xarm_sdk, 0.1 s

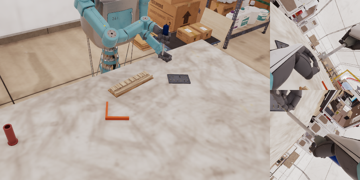R 532 86 287, 89 -46 -5, 46 89 -2, 0, tips 36 65 102, 19 34 73, 5 33 72. L 484 112 125, 34 -91 24, -94 -35 -2, 0, tips 18 -40 106, 19 -52 107, 7 -44 70. Base. Camera 1548 -922 1060, -61 47 -64, 57 82 6
right.set_servo_cartesian([532.1, 86.1, 286.6, -157.4, 86.6, 175.4])
right.set_gripper_position(0)
right.move_thumb(36.3, 65.4, 101.7)
right.move_index(19.4, 34.0, 73.4)
right.move_middle(5.4, 33.0, 72.4)
left.set_servo_cartesian([483.8, 111.6, 125.3, -4.0, -75.9, 114.6])
left.set_gripper_position(0)
left.move_thumb(17.9, -40.4, 105.8)
left.move_index(19.2, -52.2, 107.3)
left.move_middle(6.7, -43.8, 70.0)
base.move(0.0, 0.0, 0.0)

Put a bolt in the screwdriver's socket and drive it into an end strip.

right.set_servo_cartesian([531.8, 86.1, 287.2, -159.9, 86.3, 172.9])
right.move_thumb(33.8, 70.3, 98.8)
right.move_index(21.4, 45.9, 55.3)
right.move_middle(5.6, 43.1, 54.9)
left.set_servo_cartesian([483.7, 111.6, 125.4, -4.1, -75.9, 114.6])
left.move_thumb(17.9, -41.5, 105.0)
left.move_index(19.4, -51.1, 107.3)
left.move_middle(6.7, -43.9, 70.2)
